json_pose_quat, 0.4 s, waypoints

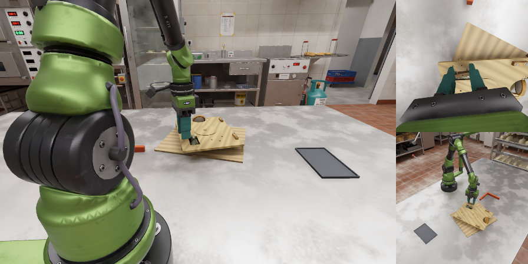R 352 -93 67, 0 0 -100, 96 29 0, 34. Camera -174 -122 314, 90 -2 -43, -3 -100 -1
{"arm": {"position": [0.352, -0.093, 0.067], "rotation": [0.000, -0.596, -0.803, 0.001], "gripper": 0.034}}

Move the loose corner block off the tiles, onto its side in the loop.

{"arm": {"position": [0.360, -0.093, 0.070], "rotation": [0.000, -0.478, -0.879, 0.000], "gripper": 0.031}}
